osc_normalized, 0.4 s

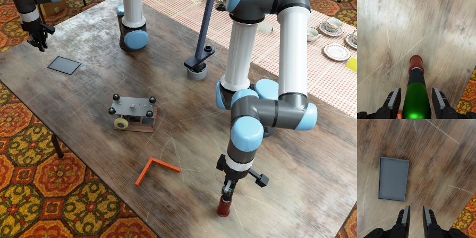R 502 -518 950, 0 0 -100, 88 47 0, 19. L 485 549 967, 2 -2 -100, 96 27 1, 46. Camera 925 739 1859, -46 -43 -78, -68 73 0

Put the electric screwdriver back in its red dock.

[0.000, 0.000, 0.000, 0.000, 0.000, 0.000, 0.56, 0.003, -0.004, 0.337, 0.000, 0.000, 0.000, -0.09]
